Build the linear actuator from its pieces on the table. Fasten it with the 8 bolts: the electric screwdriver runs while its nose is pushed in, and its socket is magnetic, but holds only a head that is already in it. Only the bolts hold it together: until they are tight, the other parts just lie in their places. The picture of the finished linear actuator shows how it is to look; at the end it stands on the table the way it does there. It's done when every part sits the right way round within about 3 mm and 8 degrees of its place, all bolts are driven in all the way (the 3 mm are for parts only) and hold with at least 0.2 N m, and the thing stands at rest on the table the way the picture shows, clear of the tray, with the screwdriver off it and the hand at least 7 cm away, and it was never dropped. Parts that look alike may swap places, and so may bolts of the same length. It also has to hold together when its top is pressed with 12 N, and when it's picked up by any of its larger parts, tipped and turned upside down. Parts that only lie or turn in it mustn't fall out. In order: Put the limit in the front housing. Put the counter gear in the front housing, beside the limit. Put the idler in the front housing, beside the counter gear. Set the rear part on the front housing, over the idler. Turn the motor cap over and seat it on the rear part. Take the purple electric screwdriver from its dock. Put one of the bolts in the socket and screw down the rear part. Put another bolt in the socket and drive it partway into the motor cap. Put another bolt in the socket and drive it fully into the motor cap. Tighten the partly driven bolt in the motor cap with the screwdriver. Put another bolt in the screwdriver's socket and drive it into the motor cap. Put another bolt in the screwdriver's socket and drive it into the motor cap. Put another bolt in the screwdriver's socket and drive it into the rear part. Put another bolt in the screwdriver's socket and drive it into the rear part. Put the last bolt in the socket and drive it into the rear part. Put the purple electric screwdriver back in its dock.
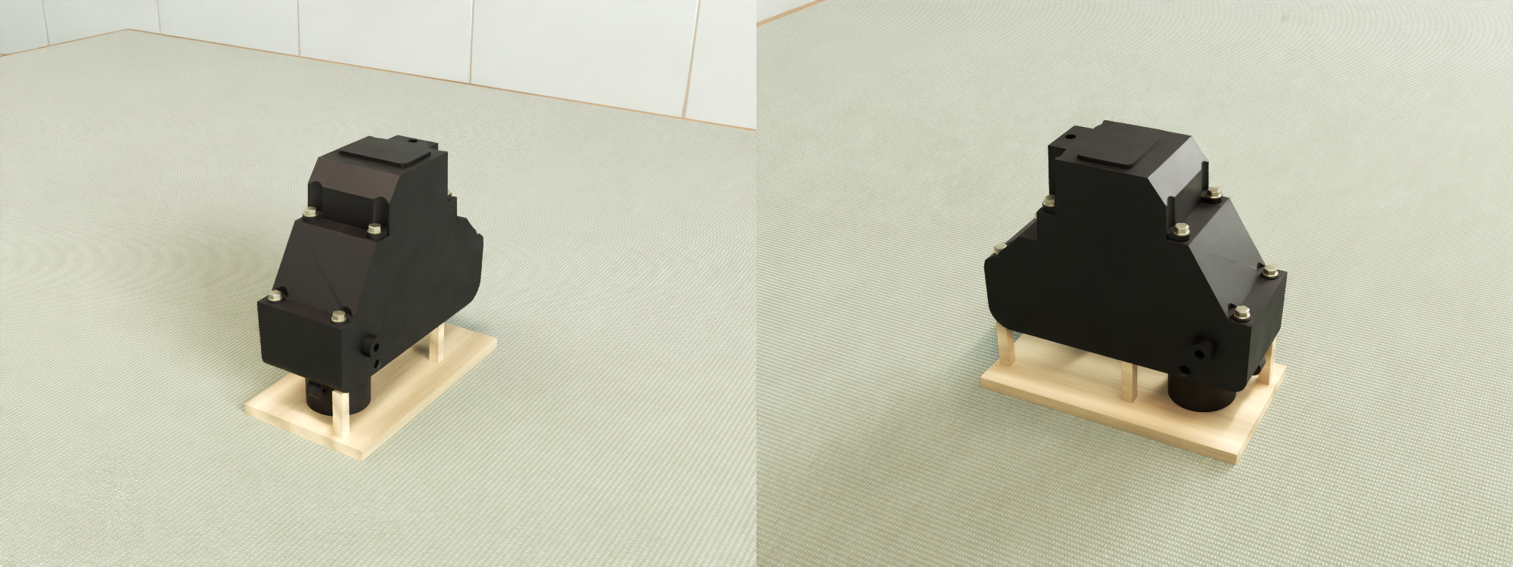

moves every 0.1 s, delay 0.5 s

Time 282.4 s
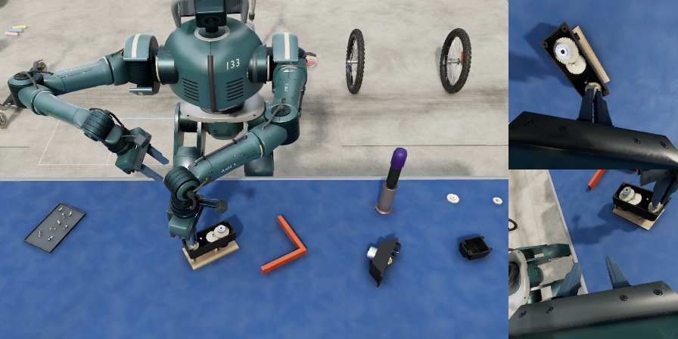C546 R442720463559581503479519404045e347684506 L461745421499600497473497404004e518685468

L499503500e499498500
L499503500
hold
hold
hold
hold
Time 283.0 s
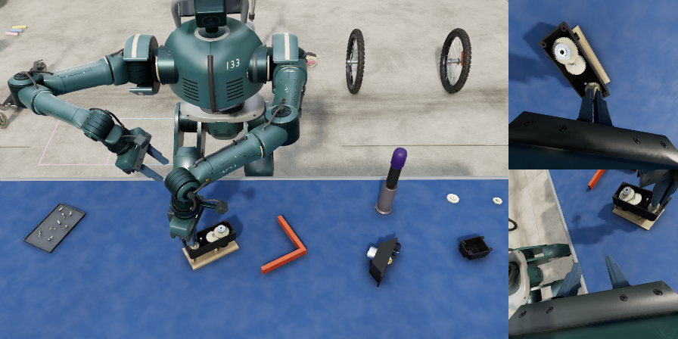C546 R442720463559581503479519404045e347684506 L461746421499600497473497404004e518686468

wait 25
L500501500500500501515
L500501500500500501509
hold
hold
hold
L501495499
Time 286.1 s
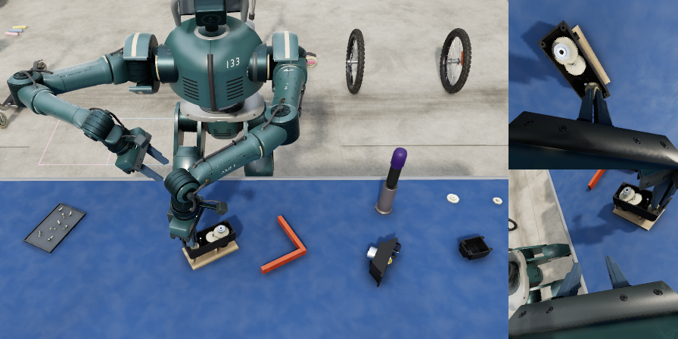C546 R442720463559581503479519404045e347684506 L461747421499600497473497404004e518685468

L501489499500500500527
L500481499
L500476500
L500478500
L501484500
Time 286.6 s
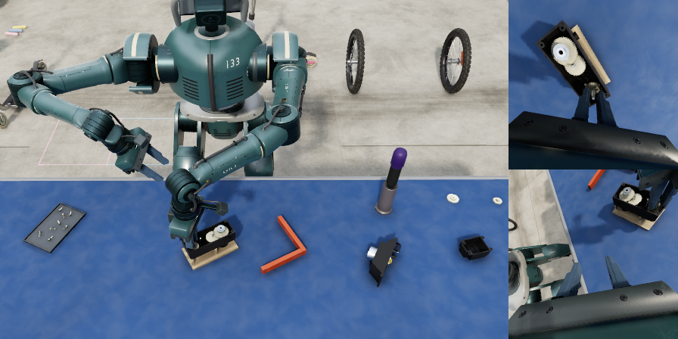C546 R442720463559581503479519404045e347684506 L461747421499600497473497404013e519686468

L501491500
hold
L500500500
hold
hold
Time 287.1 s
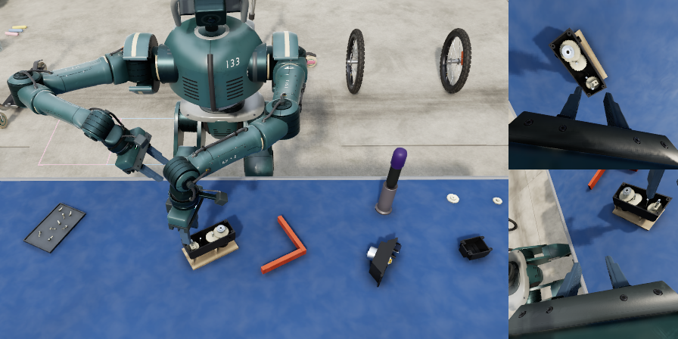C546 R442720463559581503479519404045e347684506 L461737421498600497473497404040e518681468

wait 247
L500499500
R500496500 L500496500e498494501
R500491500e500494499 L500491500
R500484500e500485499 L500484500
R500479500e500478500 L500479500
R500476500e500474500 L500476500e499478500
R500471500e500470500 L500472500e499473500
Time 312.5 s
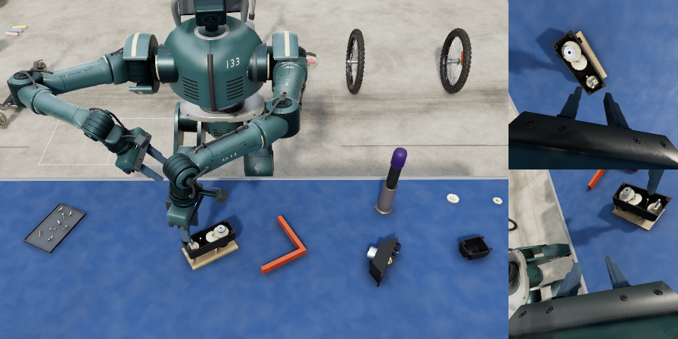C546 R442720463559581503479519404045e347684506 L461735421499600497473497404040e518680468

R500468500e500467499 L500468501e499468500
R500467500e500466499 L500466501e500466499
R500466500e500466499 L500465500e500465498
R500467500e499467498 L500467500e500466497
R500469500e499468498 L499469500e501468496
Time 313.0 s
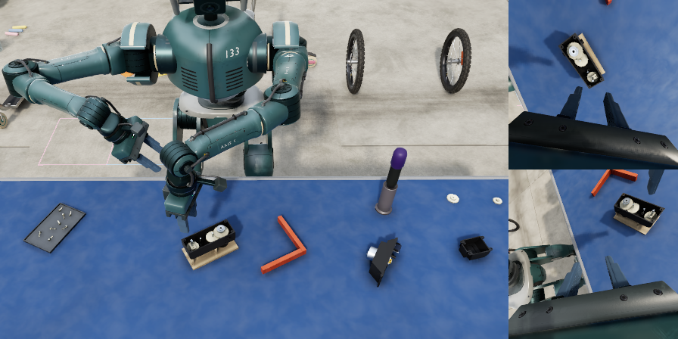C546 R441709463559581503479519404045e347675506 L461724421499600497473497404040e518670468

R500473500e498472497 L500473500e501472495
R500477500e498476497 L500477499e502475495
R500483500e498482497 L500483499e502481494
R500489500e498488497 L499490500e502487494
L500496500e502493495
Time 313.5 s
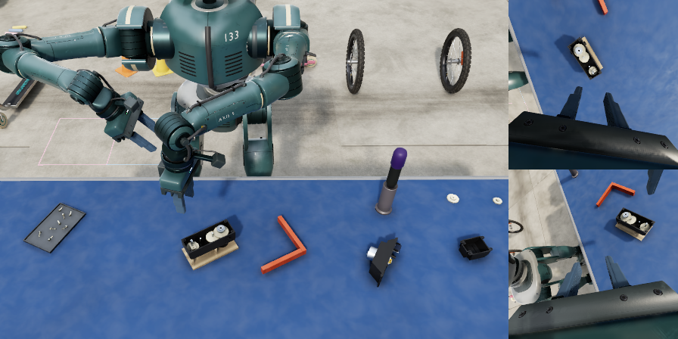C546 R441692463559581503479519404045e348657507 L461707421498600497473497404040e517652470

Re498498498
Le500500498
hold
hold
L500497500500500500500
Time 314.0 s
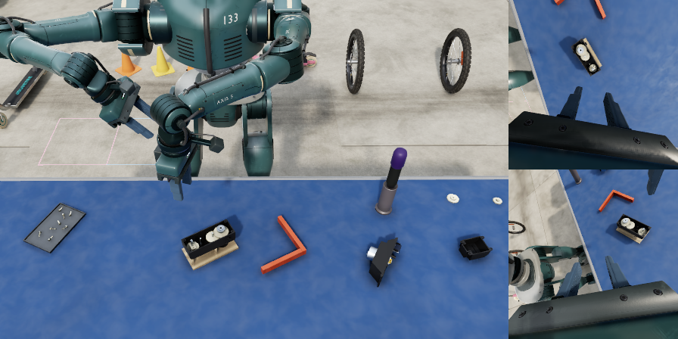C546 R441681463559581503479519404045e348645506 L461696421499600497473497404040e517641469

hold
hold
hold
hold
hold
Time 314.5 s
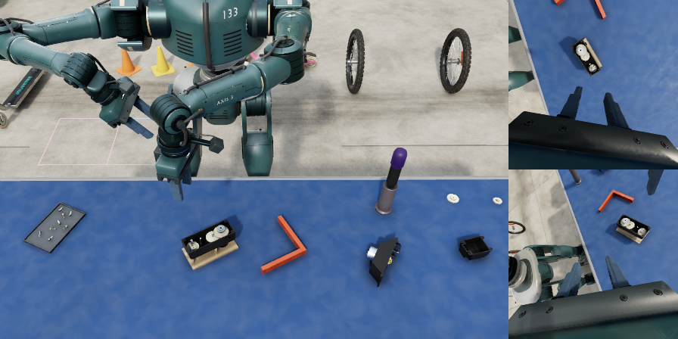C546 R441681463559581503479519404045e347646506 L461696421499600497473497404040e518640469

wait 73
B500501500
B500505500
B499512500
B499519500
B499525500
B500529500
B499532500
B499533501
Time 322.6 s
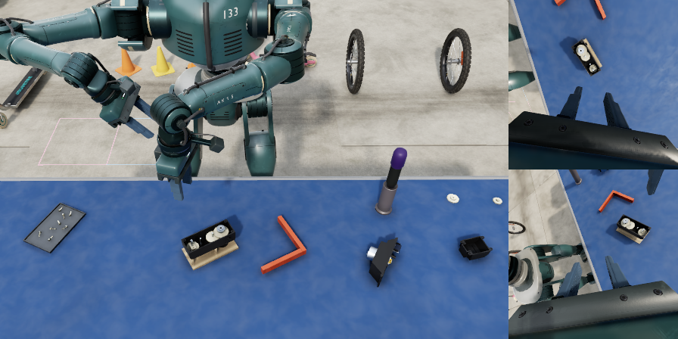C546 R442681463559581503479519404045e348646506 L462696421499600497473497404040e519640469

L500500500 B499532501
B499529500
B499524500
B500518500
B500511500
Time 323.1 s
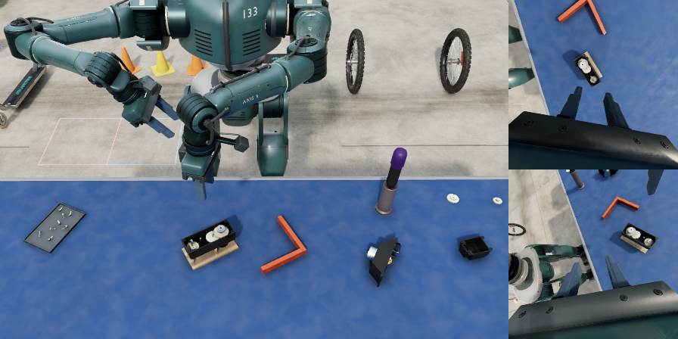C546 R456681463559581503479519404045e362646506 L476696421499600497473497404040e532640469

hold
hold
hold
hold
hold
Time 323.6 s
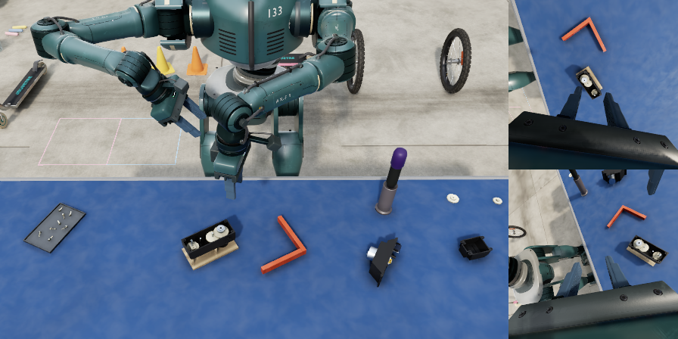C546 R471681464559581503479519404045e377646506 L491696422499600497473497404040e547640469

hold
hold
hold
hold
hold
